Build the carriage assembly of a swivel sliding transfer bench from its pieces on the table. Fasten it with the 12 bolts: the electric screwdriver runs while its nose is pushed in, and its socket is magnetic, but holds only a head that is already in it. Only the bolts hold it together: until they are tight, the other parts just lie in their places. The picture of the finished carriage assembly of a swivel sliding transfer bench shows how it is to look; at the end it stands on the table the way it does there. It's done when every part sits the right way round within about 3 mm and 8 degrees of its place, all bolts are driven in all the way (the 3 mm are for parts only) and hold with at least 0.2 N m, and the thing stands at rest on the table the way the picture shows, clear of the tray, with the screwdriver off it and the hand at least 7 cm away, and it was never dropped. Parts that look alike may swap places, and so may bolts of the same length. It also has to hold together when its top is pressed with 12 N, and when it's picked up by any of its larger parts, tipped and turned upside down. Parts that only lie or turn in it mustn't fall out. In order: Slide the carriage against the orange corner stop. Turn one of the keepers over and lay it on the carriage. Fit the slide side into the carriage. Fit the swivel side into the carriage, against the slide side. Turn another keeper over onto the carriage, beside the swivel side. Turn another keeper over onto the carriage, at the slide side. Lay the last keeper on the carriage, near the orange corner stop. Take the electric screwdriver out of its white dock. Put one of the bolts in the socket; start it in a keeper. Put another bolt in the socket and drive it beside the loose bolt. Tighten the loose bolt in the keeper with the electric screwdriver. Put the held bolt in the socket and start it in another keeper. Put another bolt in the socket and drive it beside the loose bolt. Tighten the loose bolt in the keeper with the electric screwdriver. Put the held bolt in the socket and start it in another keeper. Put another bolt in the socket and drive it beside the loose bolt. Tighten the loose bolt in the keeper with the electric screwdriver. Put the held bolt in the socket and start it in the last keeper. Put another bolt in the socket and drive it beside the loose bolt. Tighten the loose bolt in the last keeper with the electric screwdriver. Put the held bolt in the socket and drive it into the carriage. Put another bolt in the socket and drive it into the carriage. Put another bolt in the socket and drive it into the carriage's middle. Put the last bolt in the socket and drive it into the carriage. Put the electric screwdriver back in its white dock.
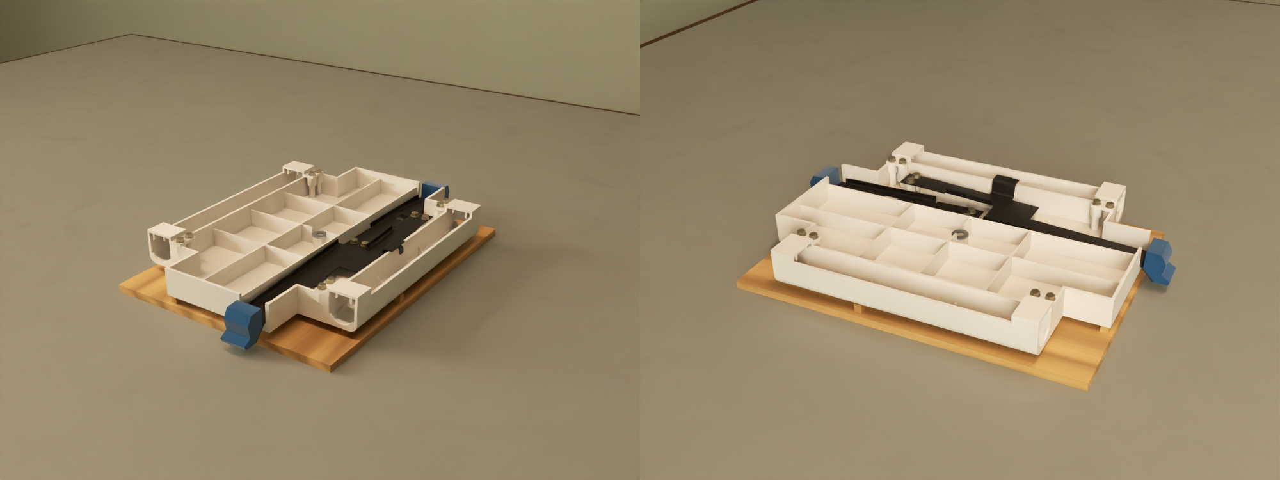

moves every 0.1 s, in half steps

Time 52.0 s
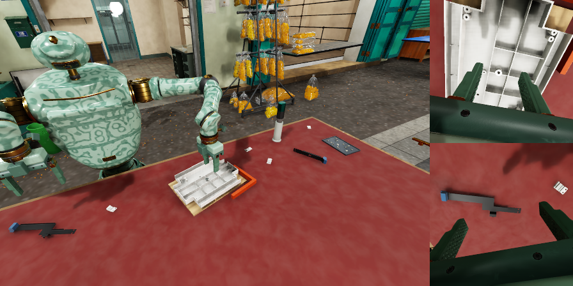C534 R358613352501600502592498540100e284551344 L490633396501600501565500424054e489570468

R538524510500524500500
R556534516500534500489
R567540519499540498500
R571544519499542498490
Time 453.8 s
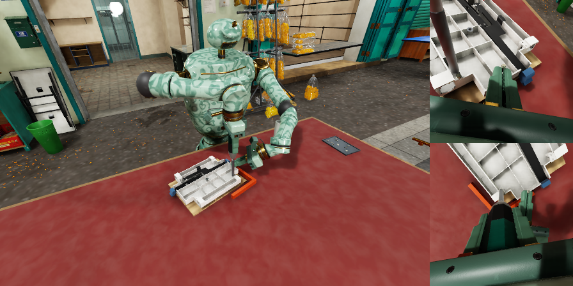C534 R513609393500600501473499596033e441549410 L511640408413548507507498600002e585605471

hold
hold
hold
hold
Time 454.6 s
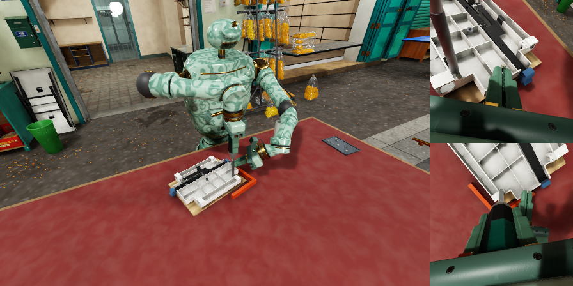C534 R513609393500600501472499596033e441549410 L511640408413548507507498600002e585605471

hold
hold
hold
hold
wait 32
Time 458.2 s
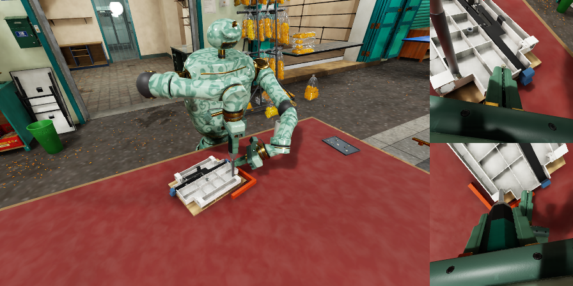C534 R513609393500600501473499596033e441549410 L511640408413548507507498600002e585605471

hold
hold
hold
hold
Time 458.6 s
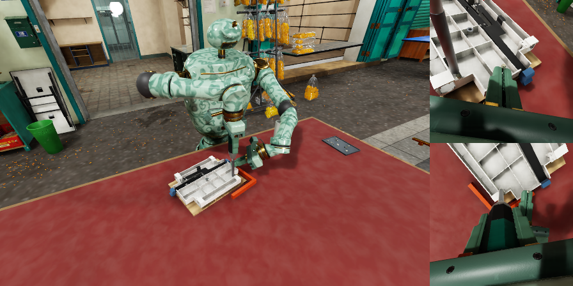C534 R513609393500600501473499596033e441549410 L511640408413548507507498600002e585605471

hold
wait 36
R499504498
R499500498
R497488499
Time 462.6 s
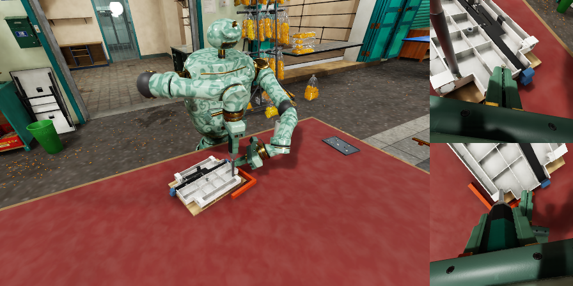C534 R513609393500600501473499596033e441549410 L511640408413548507507498600002e585605471

R496472500
R497456502 L498508501
R501456502 L498504501
R502466499501500497500 L498490501
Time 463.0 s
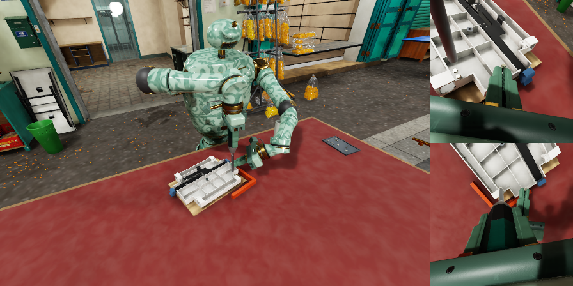C534 R513601393500600502473498596033e441545412 L511640408413549507507498600002e585605471

R500480500501500495500 L499472503
R499484503502500480500 L511456498500498496500
R500480504506500462500 L527454491501494490500
R497476502510500448500 L549470481502488483500
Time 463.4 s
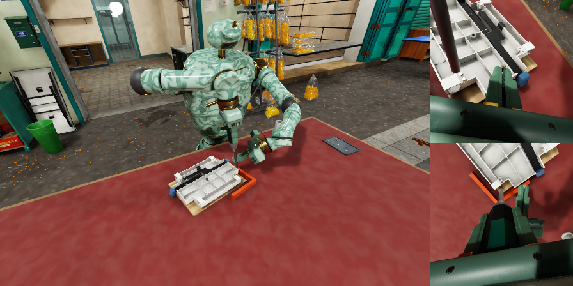C534 R513597393515599504472500596033e434548412 L513632407415552505505497600002e589600470

R494474501512500440500 L569490472502482476500
R498478501509500444500 L585502467502478471500
R506492503507500459500 L588504468499476470500
R512504505505500476500 L575502473498480476500
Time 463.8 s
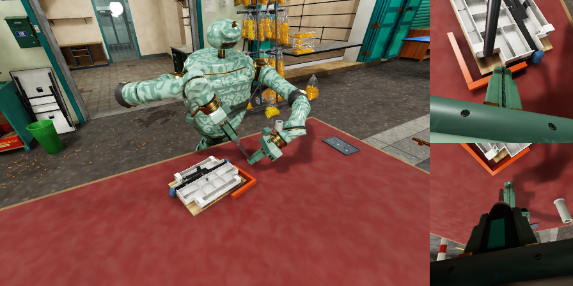C534 R513593393549586510473504596033e417559414 L528631401425566495490496599002e597592471

R512510505503500489500 L551500480500486484500
R505510501 L528500489499492491500
hold
R499498503
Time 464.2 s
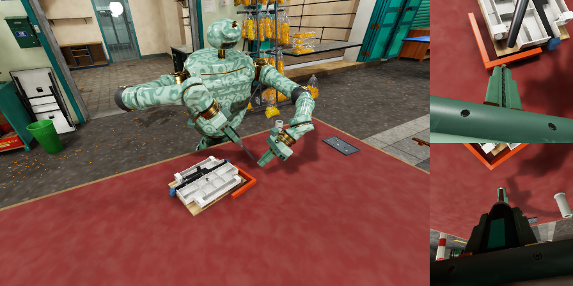C534 R515595393556582512473504596033e417562414 L538632397434574488481499598002e599589472

hold
hold
hold
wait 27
R503500501
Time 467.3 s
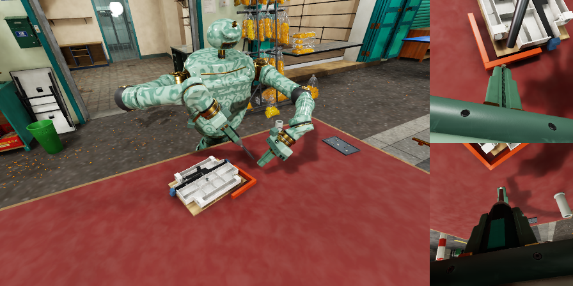C534 R515595394556582512473504596033e417562414 L538632397434574488481499598002e599589472

R505506501
R511510503 L500498500
R515514505
R515514505
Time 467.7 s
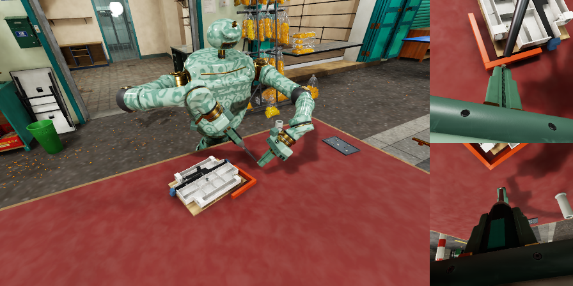C534 R517598394556582512473504596033e418563413 L538632397434574488481499598002e599589471

R513512506e508498498
R509508504 L499496503
R503504501
R501502502
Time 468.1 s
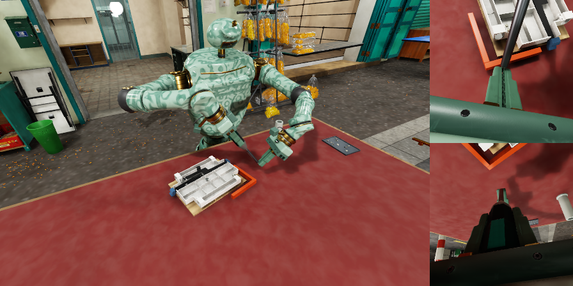C534 R519600394556582512473504596033e420563413 L538632397434574488481499598002e599588472

R501502502
hold
L498496501
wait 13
R499498503
R497498502
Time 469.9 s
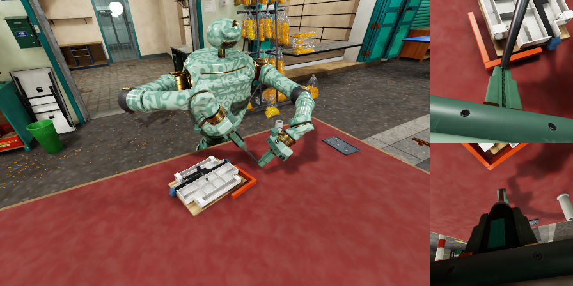C534 R519601394556582512474504596033e419563413 L538632397434574488481499598002e598589472

R495498503
L501498502500498500500
L501498502
R501500502
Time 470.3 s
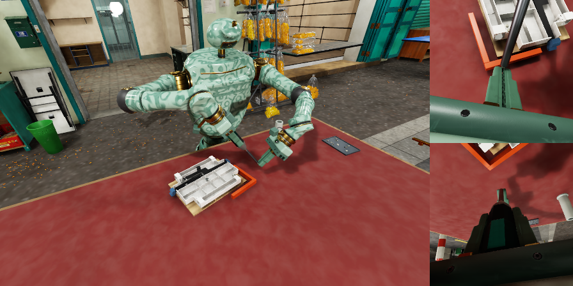C534 R519601394556582512474504596033e419563413 L538632397434574488480498598002e599589472

hold
R501500502496496500500
R499500503493490500500
R498500501488482500500
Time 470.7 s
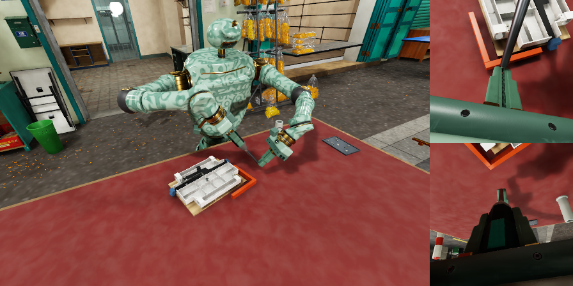C534 R519601394556582511471507596033e419564413 L538632397434574488480498598002e599588472

R498500501483474498500
R500500500478472499500
R501500502478472499500
R499500503478470499500
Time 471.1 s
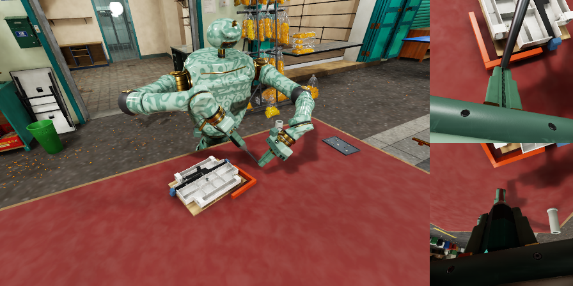C534 R519601395556582511452521585033e419566413 L538632397434574488480498598002e599588472

R498500501478470499500
R498500501480472498500
R500500500480472498500
R501500502478472499500
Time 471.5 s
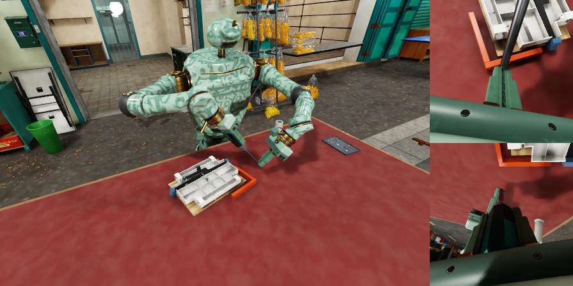C534 R518601395556582512435535567033e419568413 L538632397434574488480498598002e599588472

R499500503478472499500
R499500503478472499500
R498500501478470499500e503500498
R500500500478470499500
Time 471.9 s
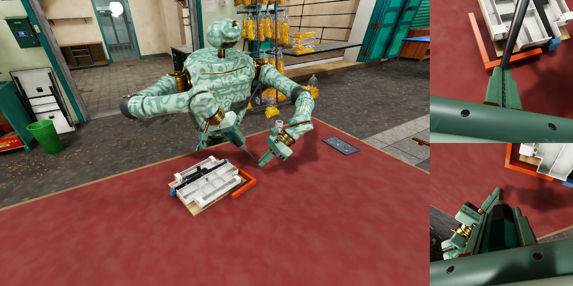C534 R518602395556582511423546544033e420569413 L538632397434574488480499598002e599589472

R500498500480472498500
R498496501480472498500
R499498503480472498500
R501498502483478498500
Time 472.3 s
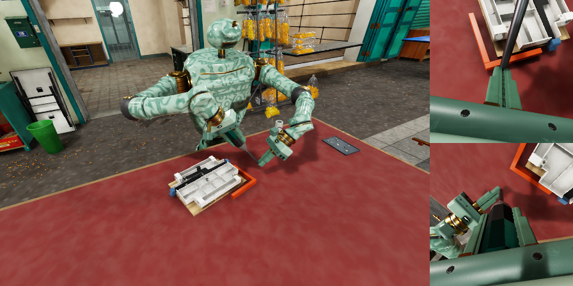C534 R518602394556582511418553519033e420571412 L538632397434574488480499598001e599589472

R501498502488486500500
R499496503493494500500
hold
R498496501500500500500
